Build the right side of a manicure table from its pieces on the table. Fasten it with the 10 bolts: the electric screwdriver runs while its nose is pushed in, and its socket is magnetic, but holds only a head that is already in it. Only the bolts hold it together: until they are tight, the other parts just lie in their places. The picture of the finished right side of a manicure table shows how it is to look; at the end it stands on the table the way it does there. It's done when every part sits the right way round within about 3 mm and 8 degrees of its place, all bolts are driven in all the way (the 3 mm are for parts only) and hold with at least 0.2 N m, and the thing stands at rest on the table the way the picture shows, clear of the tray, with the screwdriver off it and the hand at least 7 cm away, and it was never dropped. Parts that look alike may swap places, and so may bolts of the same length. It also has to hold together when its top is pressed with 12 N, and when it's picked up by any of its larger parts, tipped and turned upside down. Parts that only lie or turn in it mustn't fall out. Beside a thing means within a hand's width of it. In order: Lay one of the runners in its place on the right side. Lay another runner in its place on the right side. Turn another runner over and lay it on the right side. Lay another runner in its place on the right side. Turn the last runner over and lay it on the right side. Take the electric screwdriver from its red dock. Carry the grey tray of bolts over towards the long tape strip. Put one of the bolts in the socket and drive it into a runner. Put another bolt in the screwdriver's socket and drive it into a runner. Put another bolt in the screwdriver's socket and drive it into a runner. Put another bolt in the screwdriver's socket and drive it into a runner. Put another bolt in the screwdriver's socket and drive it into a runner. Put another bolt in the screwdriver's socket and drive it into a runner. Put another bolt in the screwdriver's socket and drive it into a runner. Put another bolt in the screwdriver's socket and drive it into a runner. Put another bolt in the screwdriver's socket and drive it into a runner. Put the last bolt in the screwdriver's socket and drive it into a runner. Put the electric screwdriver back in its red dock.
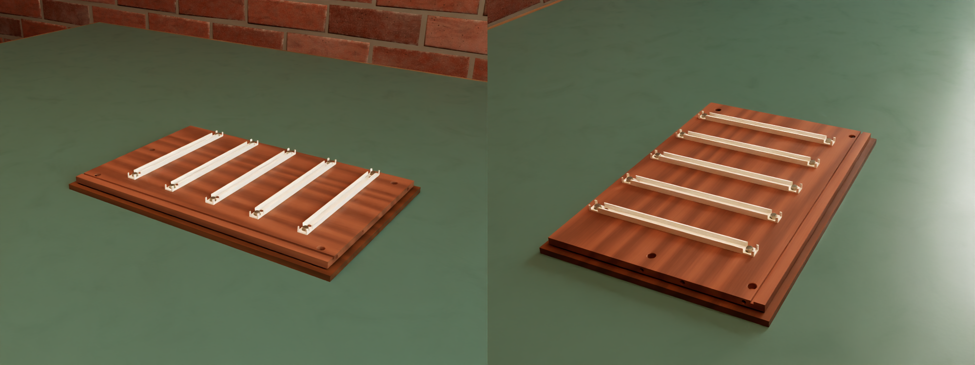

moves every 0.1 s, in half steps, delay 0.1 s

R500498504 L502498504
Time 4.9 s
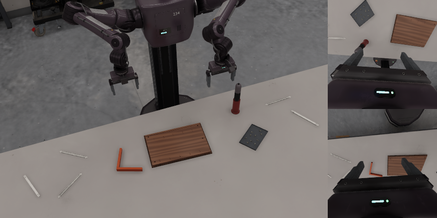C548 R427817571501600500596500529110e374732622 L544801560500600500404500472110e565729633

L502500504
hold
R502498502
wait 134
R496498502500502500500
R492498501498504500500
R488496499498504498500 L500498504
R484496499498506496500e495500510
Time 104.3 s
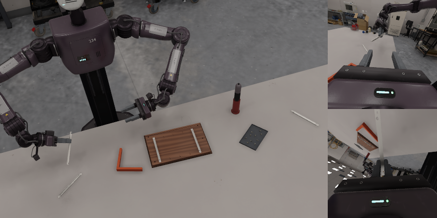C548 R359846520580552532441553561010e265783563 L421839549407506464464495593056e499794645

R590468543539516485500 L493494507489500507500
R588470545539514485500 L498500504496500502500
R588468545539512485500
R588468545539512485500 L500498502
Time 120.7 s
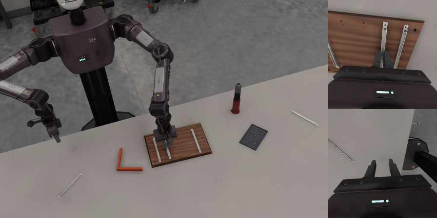C548 R337856530501600500464500593037e270775558 L474882529500600500403500477009e476782598

L500510506
L500508506
L500506504
L500504504
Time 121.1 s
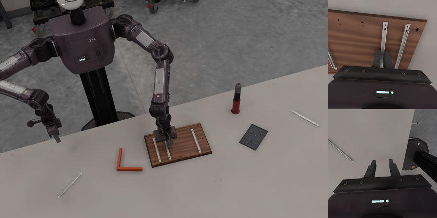C548 R337856530501600500464500593037e270775558 L474884529500600500403500477009e476783598

L498504504
L498504504
L498506504
L500506504
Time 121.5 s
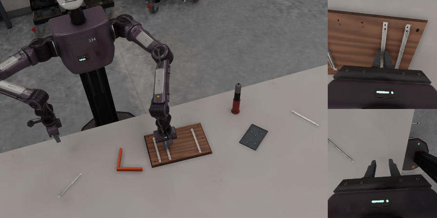C548 R337855530501600500464500593037e270775558 L474884529501600499403500477009e476783598

hold
hold
hold
hold
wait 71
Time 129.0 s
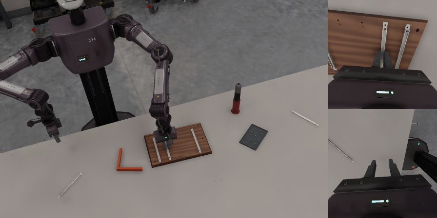C548 R337856530501600500464500593037e270775558 L474884529500600500403500477009e475784597

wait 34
R502500500500498500520e506492496
R505502492500496500500 L500504506
R509504481500492500500e519488484 L500502504500500500517
R515508465500486500500e530480477
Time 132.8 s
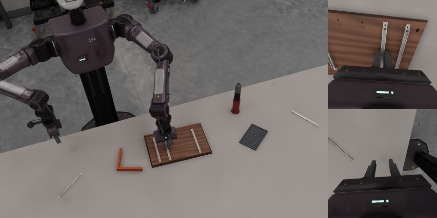C548 R337856528501600500462500592037e271774557 L474884529500600500403500477009e475784597

R520512446500482500500e544476468 L500500504e496502494
R524512430498476500500 L500496506
R528514421498472500500 L500488504
R526520422500470500500 L500470504
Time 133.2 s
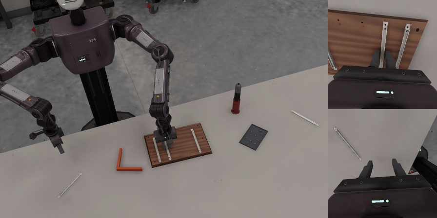C548 R342859515501600500447500585057e279770552 L474884529500600500403500477025e476783598

R528518419498470500500e573498462 L500456502
R530518419498472500500 L500452502
R529518417498472500500 L500458504
R526524426498472500500 L500470504
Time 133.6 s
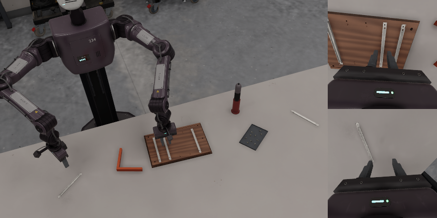C548 R348864496501600501429500571057e294770544 L474875529501600499403500477026e477778599

R523530436498476500500 L498480504
R518532450498482500500 L498490504
R511530467500488498500
R505524486500494498500
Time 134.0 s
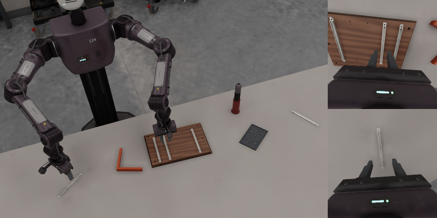C548 R353870482500600500418500558057e310773539 L474871529500600500403500477026e478776600

R500516498498498500500
R498508502
hold
hold
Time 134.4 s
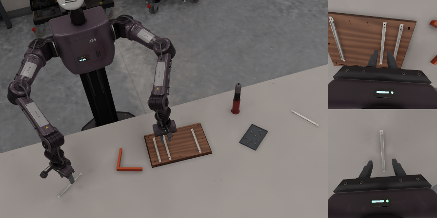C548 R353874480501600500417501556057e313776538 L474871529500600500403500477026e478776600

hold
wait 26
R500502504500500500466
R498508502
R496518502500502500500
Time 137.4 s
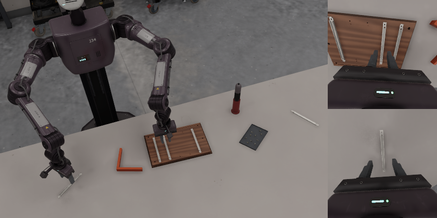C548 R353874480501600500417501556057e314776538 L474871529500600500403500477026e478776600

R496530502
R496536502500502500500
R496536502
R496532502500502500500
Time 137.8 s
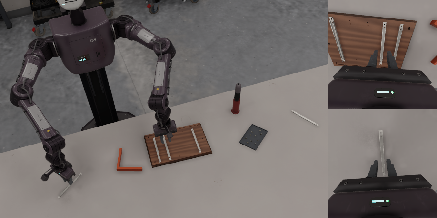C548 R353880480501600500418500557023e315780538 L474871529500600500403500477026e478776600

R498522502
R498514502
R498508504
R498506504
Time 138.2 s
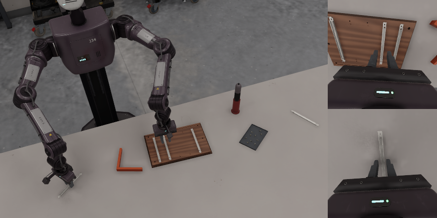C548 R352886480501600501419500558023e317784538 L474872529500600500403500477026e478776600

hold
R498502504
hold
R500498504498500500478
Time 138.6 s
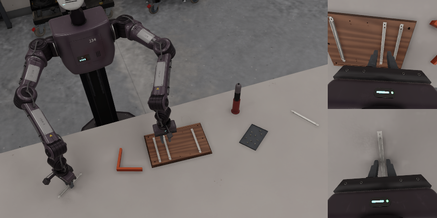C548 R352887480501600501419500558023e318785538 L474871529500600500403500477026e478776600

hold
R498498502500500500500
R498498502
hold
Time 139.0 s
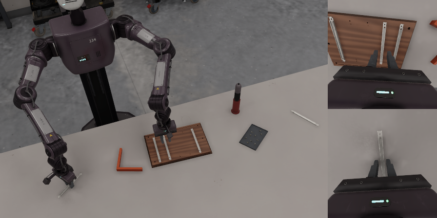C548 R352888480501600500419501558023e317785538 L474871529500600500403500477026e478776600

hold
hold
hold
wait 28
R498492504 L500488504
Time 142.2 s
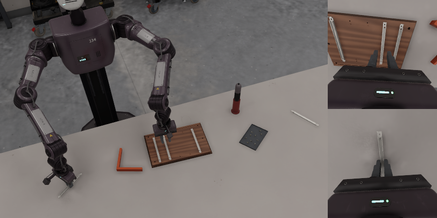C548 R352888480501600500419500558009e318785538 L474871529500600500403500477026e478776600

R500484504 L500476504
R500472504 L500452504
R498460504 L500430504e496460500
R498454504e502474498 L500410504e488436499
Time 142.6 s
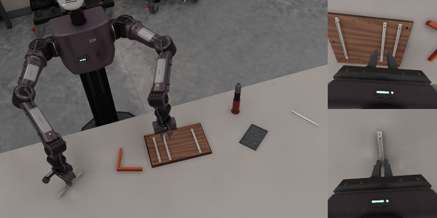C548 R352883480501600500419500558009e316783538 L475864530500600499403500477026e479773601

R500454504 L498398502e482426499
R498462502 L496394500e476428498
R498476504 L496396498e470432496
R500488504 L498406500e465440495
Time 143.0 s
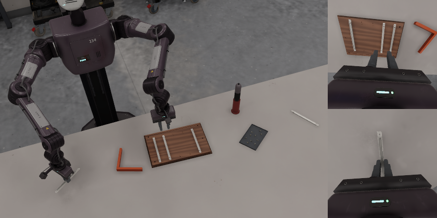C548 R352875480501600500419501558009e314777538 L474842529500600499403500477026e477757603

L498420502
L500442504
L500464504e481480493
L500482504
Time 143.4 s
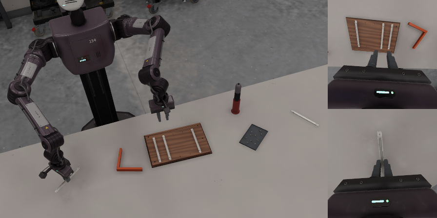C548 R353874480501600500419501558009e314776538 L474826529500600499403500477026e473747604

hold
L500498504
hold
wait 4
B500501500
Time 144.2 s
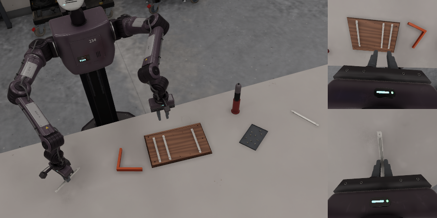C548 R353874480501600500419501558009e314776538 L474824529500600500403500478026e472744604

B500506500
B501514500
B502524500
B503533500
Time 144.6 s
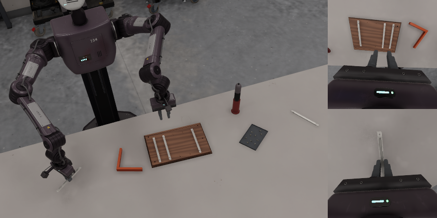C548 R356874481501600500419501558009e316776539 L477824530501600500403501478026e475744605

B504542501
B504549501
L500500504 B504554500
B505558500
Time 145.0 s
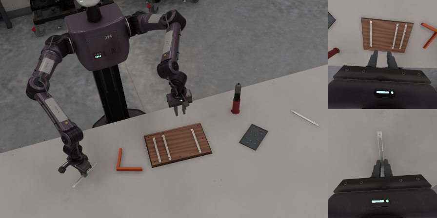C548 R376874487501600500418500558009e334776544 L497825536500600500403500477026e492744611

B505562501
B505564501
B505564501
B506563500
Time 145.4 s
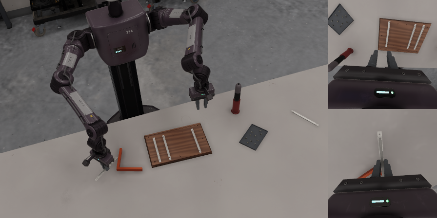C548 R403874495501600500418501558009e360776552 L524825544501600500403500477026e518744619

B505560500
R498498502 B505556500
B504551501
B504545501
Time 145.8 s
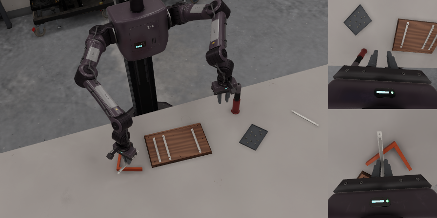C548 R429874502500600500418500558009e387776560 L550825552500600500403500477026e544744626

B503537500
B502529500
B502520500
B501510500
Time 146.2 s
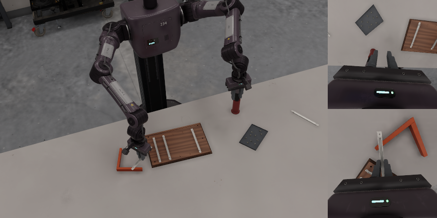C548 R444874507500600500418500557009e403776565 L565825557500600500403500477026e561744632

hold
hold
hold
hold
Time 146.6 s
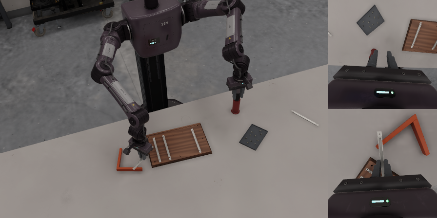C548 R444874507501600500418501558009e406776565 L565825557501600500403500477026e563744632

hold
hold
hold
hold
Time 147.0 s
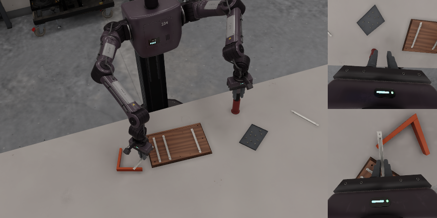C548 R445874507501600500418500558009e406776565 L566825557500600500403500477026e563744632

hold
hold
hold
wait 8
R502498506500504500500
